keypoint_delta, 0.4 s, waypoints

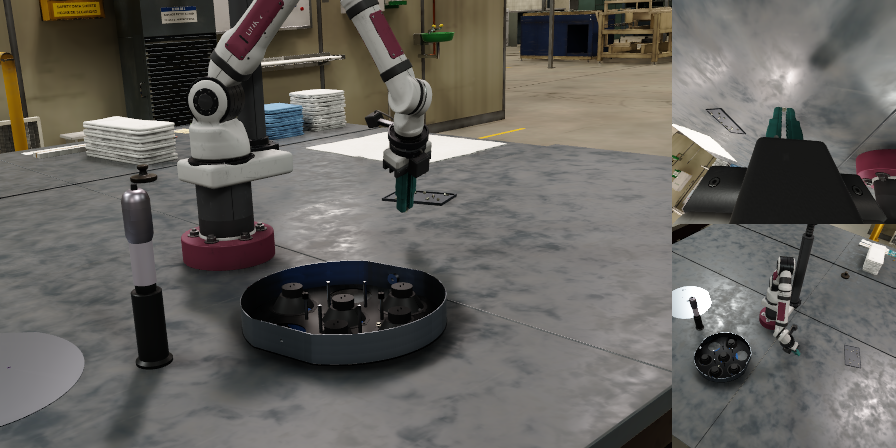R 112 354 1390, -1 86 50, -80 30 -52, 6. Camera 435, -1 27 96, 100 5 0

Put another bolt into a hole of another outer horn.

R463479389512531433523523432
